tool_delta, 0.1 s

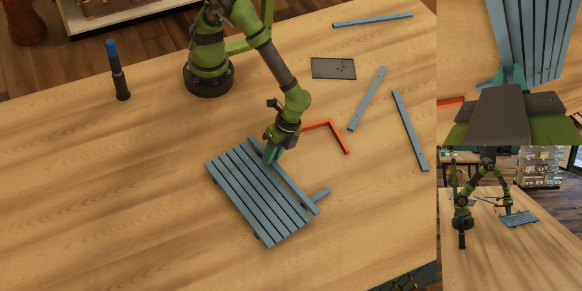R 146 1128 751, -25 95 -17, -80 -30 -52, 21. Camera 1171, 0 82 57, 100 1 0

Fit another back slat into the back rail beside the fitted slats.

R500499504500500500497
